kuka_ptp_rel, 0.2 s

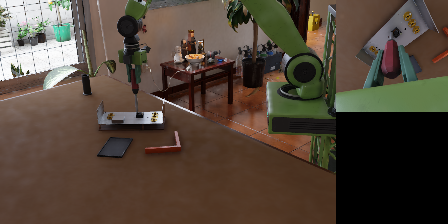R joints -2 33 119 0 28 -69, 727 27 180, 0 0 -100, -94 33 0, 28. Torso joints 632. Base. Camera 256 1571 725, 20 -90 -39, -98 -19 -4

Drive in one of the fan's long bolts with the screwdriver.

GRIP(0.0)
